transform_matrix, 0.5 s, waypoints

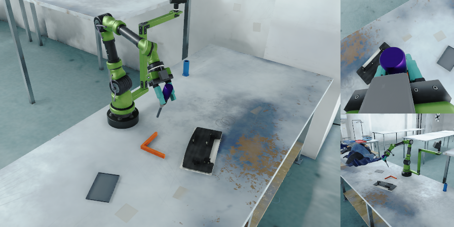R 366 -109 322, 60 -21 -77, -33 -94 0, 42. Camera 996 -1009 1005, -47 68 -56, 81 58 3
matrix: 0.729 -0.334 0.597 0.366 -0.260 -0.942 -0.209 -0.109 0.633 -0.003 -0.775 0.322; gripper: 0.042

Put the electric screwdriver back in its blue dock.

matrix: 0.862 0.195 0.469 0.367 0.170 -0.981 0.096 -0.106 0.478 -0.003 -0.878 0.279; gripper: 0.032
